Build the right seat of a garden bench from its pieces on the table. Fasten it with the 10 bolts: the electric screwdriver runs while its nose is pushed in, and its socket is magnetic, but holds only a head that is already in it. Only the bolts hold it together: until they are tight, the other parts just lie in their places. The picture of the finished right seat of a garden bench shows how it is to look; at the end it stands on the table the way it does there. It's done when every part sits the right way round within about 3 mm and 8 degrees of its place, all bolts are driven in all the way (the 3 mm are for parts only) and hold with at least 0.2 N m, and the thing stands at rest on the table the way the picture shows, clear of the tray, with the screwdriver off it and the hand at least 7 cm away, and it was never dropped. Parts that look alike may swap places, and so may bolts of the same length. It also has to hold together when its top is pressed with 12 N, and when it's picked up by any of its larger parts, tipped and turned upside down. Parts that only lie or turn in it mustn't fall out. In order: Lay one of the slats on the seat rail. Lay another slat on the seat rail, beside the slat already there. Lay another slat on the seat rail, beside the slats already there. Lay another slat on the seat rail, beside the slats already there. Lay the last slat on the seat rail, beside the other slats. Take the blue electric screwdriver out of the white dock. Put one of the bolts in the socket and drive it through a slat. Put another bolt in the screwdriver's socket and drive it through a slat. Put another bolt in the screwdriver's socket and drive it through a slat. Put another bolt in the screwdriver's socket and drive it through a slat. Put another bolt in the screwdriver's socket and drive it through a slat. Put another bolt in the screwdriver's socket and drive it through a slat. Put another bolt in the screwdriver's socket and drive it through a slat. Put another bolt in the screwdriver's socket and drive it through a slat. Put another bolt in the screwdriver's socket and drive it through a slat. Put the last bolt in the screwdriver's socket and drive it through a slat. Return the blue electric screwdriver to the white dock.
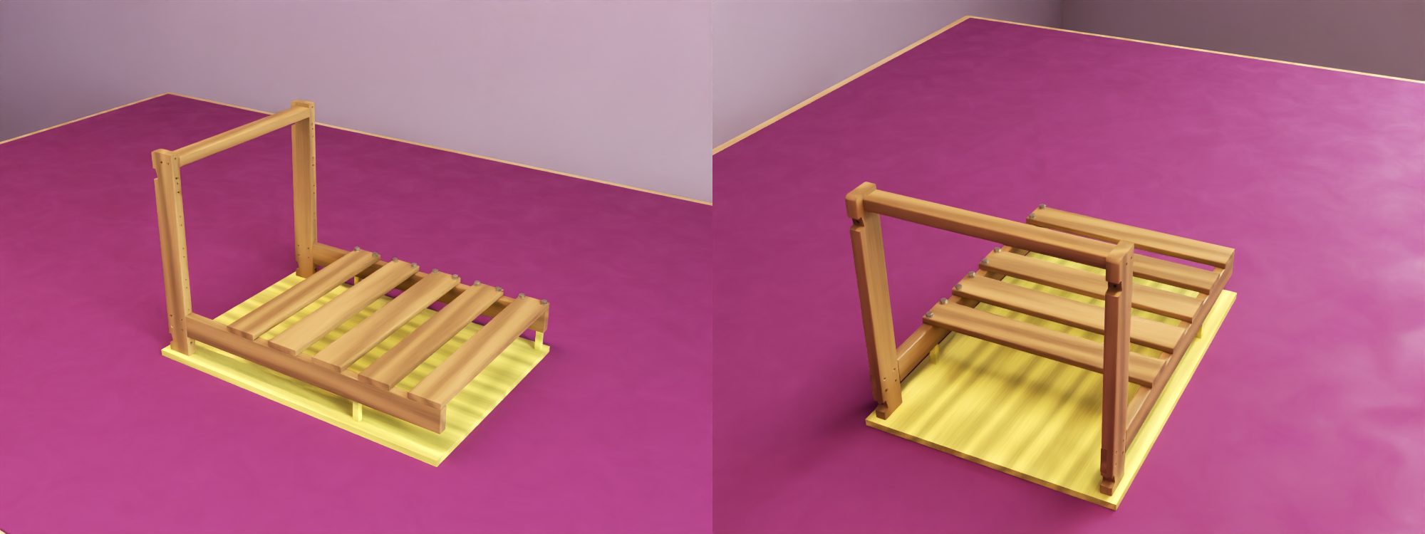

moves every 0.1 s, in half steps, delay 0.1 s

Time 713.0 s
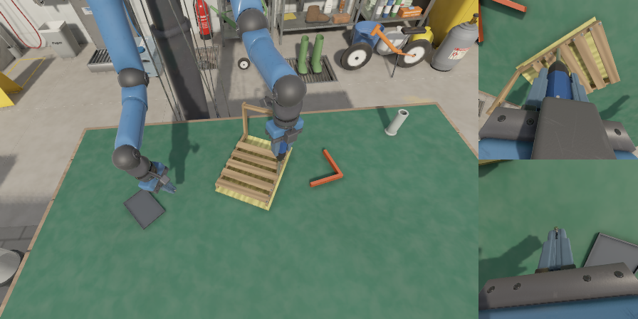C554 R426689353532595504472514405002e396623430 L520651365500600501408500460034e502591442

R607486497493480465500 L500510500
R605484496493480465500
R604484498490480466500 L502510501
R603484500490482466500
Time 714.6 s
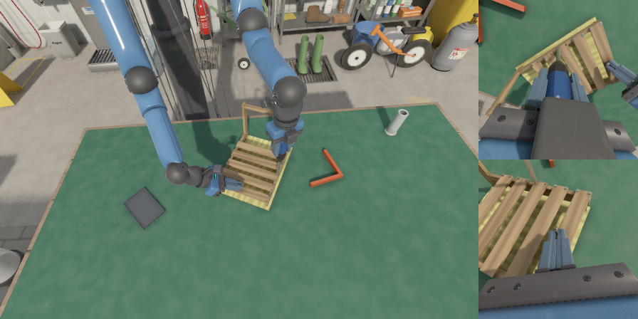C554 R486685352578561509511501401002e411613412 L520652364500600501408500460034e502590441

L502510501
R500502500
hold
hold
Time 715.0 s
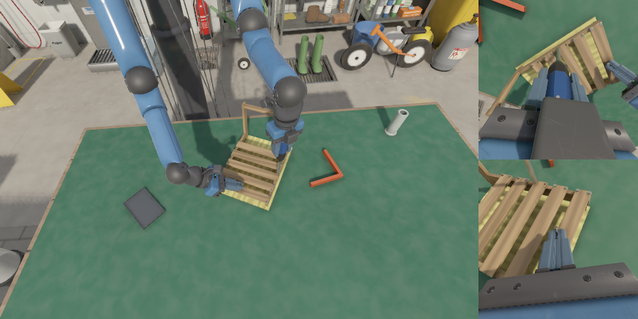C554 R486685352578561509511501401002e411613412 L520652364499600501408500460034e502590441

L500510500
hold
hold
hold
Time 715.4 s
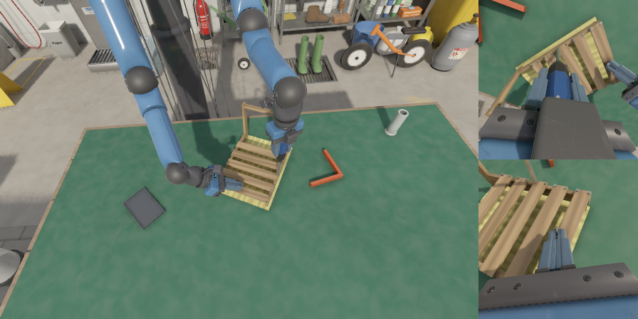C554 R486685352578561509511501401002e411613412 L520652364500600501408500460034e502590441

hold
hold
hold
hold
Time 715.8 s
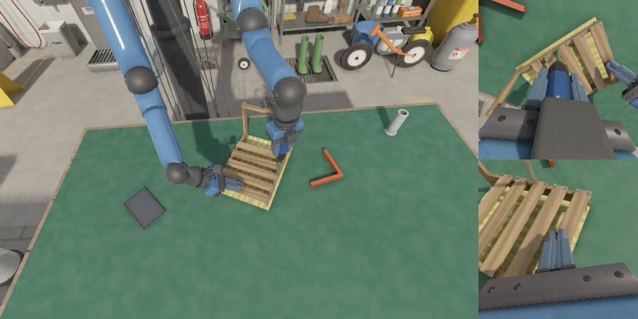C554 R486685352578561509511501401002e411613412 L520652364500600501408500460034e502590441

hold
hold
hold
hold
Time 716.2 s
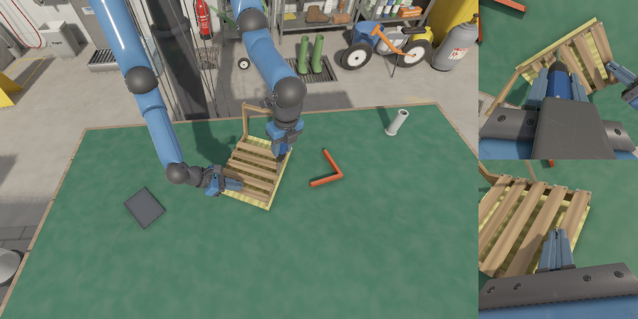C554 R486685352578561509511501401002e411613412 L520652364500600501409500459034e502590441

R501502498
hold
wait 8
L500502500
L502490501
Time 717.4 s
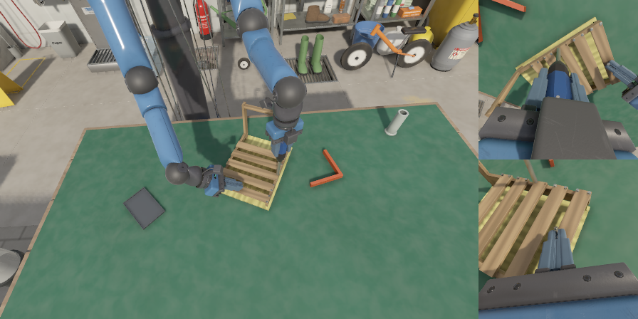C554 R486685352578561509511501401002e411613412 L520652364500600501408500460034e502590441

L502476501
L502464501
L500466500
R500498500 L497478501
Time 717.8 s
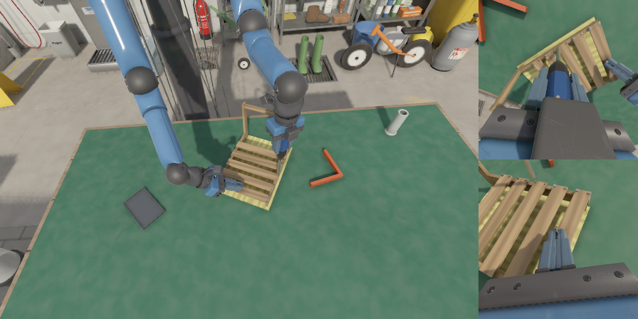C554 R486685352578561510511501401002e411613412 L520648365500600500408500460034e502591442

R500490500 L493486500
R497482501 L480492509497500505500
R488476504500498500500 L460498520493498512500
R470474514499494502500 L437502530489496519500
